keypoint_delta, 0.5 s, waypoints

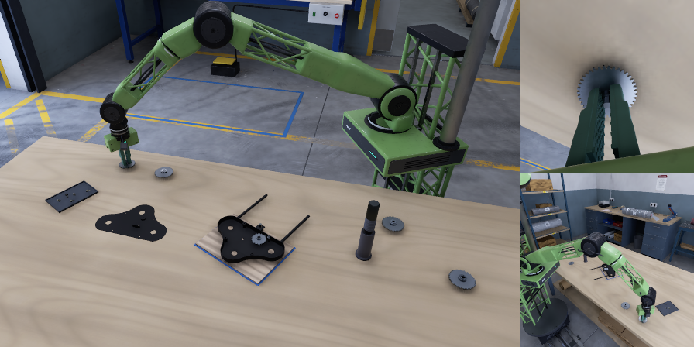R -513 915 1326, 0 100 0, -79 0 -61, 9. Base. Camera 923, 0 59 81, 100 0 0

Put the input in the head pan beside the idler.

R500439500493500495507500506
